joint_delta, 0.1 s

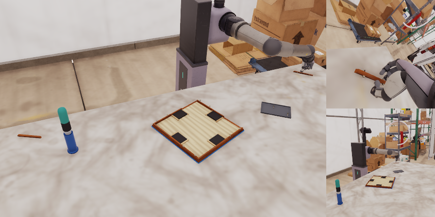R joints 86 86 78 95 -79 -38 -18, 484 -362 21, -2 4 -100, 93 36 0, 10, tips 14 23 90, 15 55 91, 6 36 63, -8 34 55. Torso joints 676. Base. Camera -857 -1492 914, 27 74 -61, 94 -35 0

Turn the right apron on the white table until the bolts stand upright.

R492447510390687421181501t500500500i499500500m500500500r500500500
